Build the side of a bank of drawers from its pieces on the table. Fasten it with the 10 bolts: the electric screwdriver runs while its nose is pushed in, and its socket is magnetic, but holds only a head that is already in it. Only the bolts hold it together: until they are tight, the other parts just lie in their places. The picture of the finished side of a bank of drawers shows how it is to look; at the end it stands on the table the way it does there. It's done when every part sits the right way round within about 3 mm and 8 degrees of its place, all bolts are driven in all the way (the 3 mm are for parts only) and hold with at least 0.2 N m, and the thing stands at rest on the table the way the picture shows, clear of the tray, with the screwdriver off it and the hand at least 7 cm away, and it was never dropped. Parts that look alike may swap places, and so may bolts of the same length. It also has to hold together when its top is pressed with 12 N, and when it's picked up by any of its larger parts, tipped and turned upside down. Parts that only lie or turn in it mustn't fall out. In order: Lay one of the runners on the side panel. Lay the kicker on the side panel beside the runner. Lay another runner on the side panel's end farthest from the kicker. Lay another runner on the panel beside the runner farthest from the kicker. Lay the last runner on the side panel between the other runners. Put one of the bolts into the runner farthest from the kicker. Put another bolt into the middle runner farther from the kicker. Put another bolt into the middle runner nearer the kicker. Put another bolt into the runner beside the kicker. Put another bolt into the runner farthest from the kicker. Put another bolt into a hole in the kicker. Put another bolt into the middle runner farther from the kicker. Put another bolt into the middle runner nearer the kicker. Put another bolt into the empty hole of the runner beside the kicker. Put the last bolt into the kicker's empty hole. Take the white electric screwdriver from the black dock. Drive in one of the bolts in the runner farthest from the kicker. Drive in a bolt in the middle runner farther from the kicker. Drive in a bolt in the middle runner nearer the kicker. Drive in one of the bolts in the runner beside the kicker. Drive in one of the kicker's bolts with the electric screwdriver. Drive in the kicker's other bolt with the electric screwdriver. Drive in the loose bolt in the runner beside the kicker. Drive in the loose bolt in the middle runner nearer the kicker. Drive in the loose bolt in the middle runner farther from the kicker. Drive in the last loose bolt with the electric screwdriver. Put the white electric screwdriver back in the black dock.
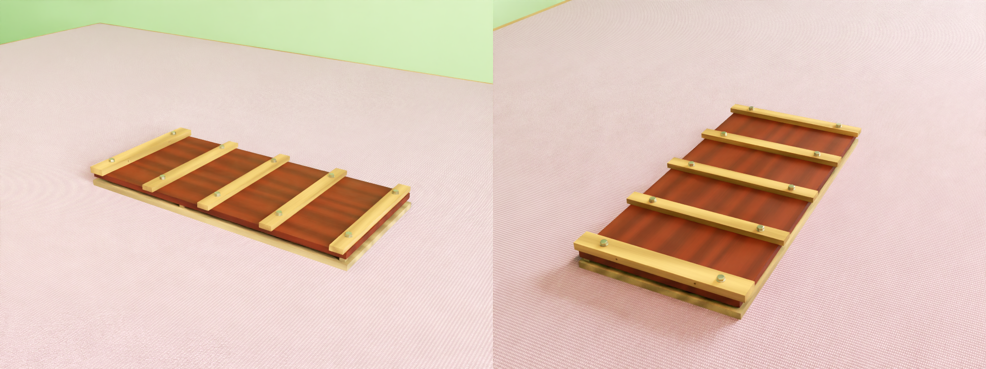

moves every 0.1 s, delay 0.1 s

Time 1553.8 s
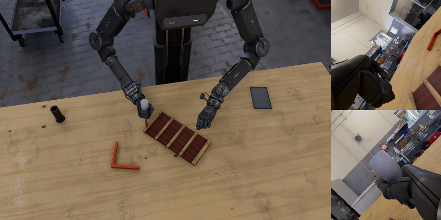C557 R487757410590494457457487411000t530555585i517530559m505529559r493525556l482525554e419734503 L537770396483578440552558562004t515473590i515448592m505464562r491466556l482467550e608732488

L491501505519500489500
L491501505519504490500
L491501505519507491500
L491500504519510492500
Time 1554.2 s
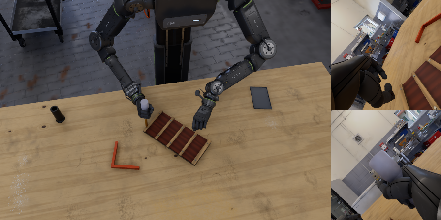C557 R487757410590494457457487411000t530555585i517530559m505529559r493525556l482525554e419734503 L534771398496591458557536574004t515473590i515448592m505464562r491466556l482467550e610721475

L492500504519512493500
L492499504518513495500
L492499504516515497500e490459468
Rr498511486 L493499504515515499500
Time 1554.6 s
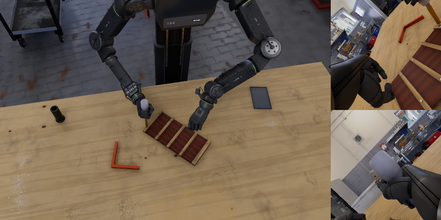C557 R487757410590494457457487411000t530555585i517530559m505529559r493525556l482525554e419734503 L531772400501598480569514571004t515473590i515448592m505464562r491466556l482467550e608709462

L494499503513515500500
L495498503510512501500
L496498502507510501500
Rl499508485
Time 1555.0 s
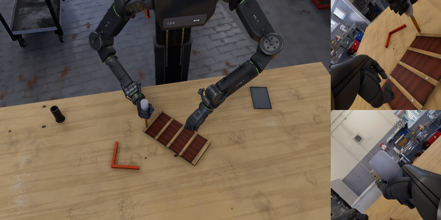C557 R487757410590494457457487411000t530555585i517530559m505529559r492525555l482525554e419734503 L529773402500600497581502558004t515473590i515448592m505464562r491466556l482467550e604697453

Rr499511487 L499498501
L500498501501500500500
hold
hold
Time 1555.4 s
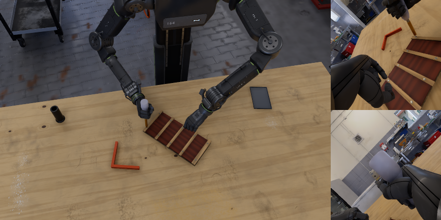C557 R487757410590494457457487411000t530555585i517530559m505529559r492525555l482524554e419734503 L528772402500600500584500554004t515473590i515448592m505464562r491466556l482467550e602694452

hold
hold
Rl500509484
hold
hold
Rl500509484
Rr499511487
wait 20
Rt499504498r499511488
hold
hold
hold
hold
hold
Ri501509488
Rt498505497
hold
Ri501509487r499511487l501509484
hold
hold
hold
hold
Rl500508484
hold
hold
hold
Ri502509487m501510488
Rl500508484
hold
Rm500510488
hold
hold
R501500501
R501501501
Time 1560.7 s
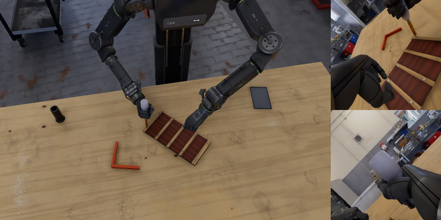C557 R487757410590494457457487411000t530555586i517530559m505529559r493526556l482525554e419734503 L528772402500600501584500555004t515473590i515448592m505464562r491466556l482467550e602694452

R500502501m499510488
R500503501
R500503501
R501502501
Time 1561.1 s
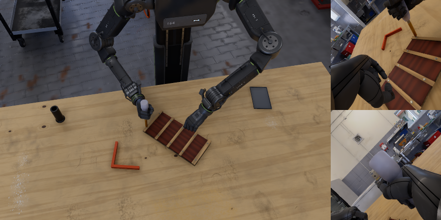C557 R487759410590494457457487411000t530555586i517530559m504529559r493526556l482525554e419734503 L528772402500600501584500555004t515473590i515448592m505464562r491466556l482467550e602694452

Rl499508484
hold
hold
Rt498505496
Rl500509484
hold
Ri501508486
Rt499504498
Rm500510488r498511487
hold
hold
Rl500509484
hold
Rt498504498
hold
Rr499511487
hold
Ri502509487
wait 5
Rt499504497
hold
Rr499511486
hold
hold
hold
hold
Rm501510488
hold
Rr499511487
Rt498503498
Rm500510488
hold
Rm499510488
hold
hold
hold
hold
Rt499504499
hold
hold
Rt498505497 B501500500
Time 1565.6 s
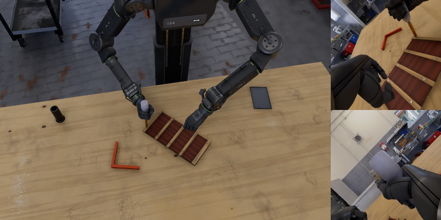C557 R487759410590494457457487411000t530554586i517530559m504529559r493525555l482524554e419734503 L528772402500600501584500555004t515473590i515448592m505464562r491466556l482467550e602694452

hold
Ri501509487
hold
hold
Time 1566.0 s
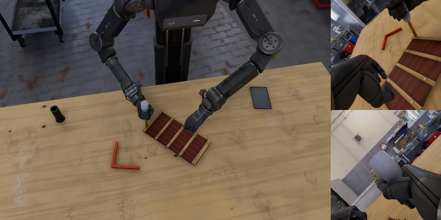C557 R487759410590494457457487411000t530555586i517530559m504529559r493525555l482524554e419734502 L528772401500600501584500555004t515473590i515448592m505464562r491466556l482467550e602694451

hold
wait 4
R500499501
hold
hold
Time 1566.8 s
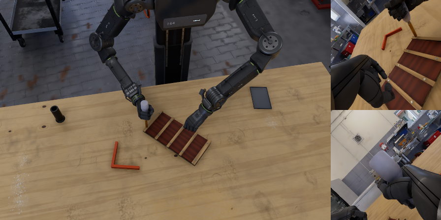C557 R487759410590494457457487411000t530555586i516530559m504529559r493525555l482524554e419734502 L528772402500600501584500555004t515473590i515448592m505464562r491466556l482467550e602694451

Rt499505496m500510488
hold
Rr499511488l501509484
hold
hold
hold
Rt498504498
Rl500508484
hold
hold
hold
hold
Rl500508484
hold
hold
hold
Ri502508487
hold
Rr498511487
hold
hold
Rr499511487
hold
Rl499508485
hold
hold
hold
hold
Rl500509484
hold
hold
hold
Rl500509484
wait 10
R501500501
R501501501
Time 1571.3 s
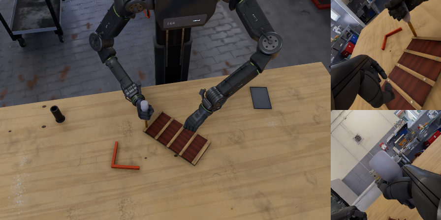C557 R487759410590494457457487411000t530555585i517530559m505529559r492525556l482524554e419734502 L528772402500600501584500555004t515473590i515448592m505464562r491466556l482467550e602694451

R501502501i501509487r499511487
R500503501
hold
hold
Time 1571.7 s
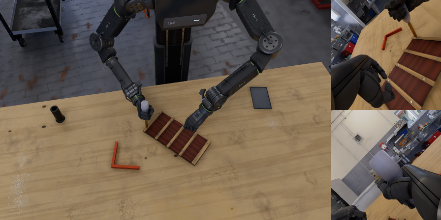C557 R487760410590494457457487411000t530555585i516530559m505529559r493525556l482524554e420734502 L528772402500600501584500555004t515473590i515448592m505464562r491466556l482467550e602694451

R500502501
hold
hold
R500502501
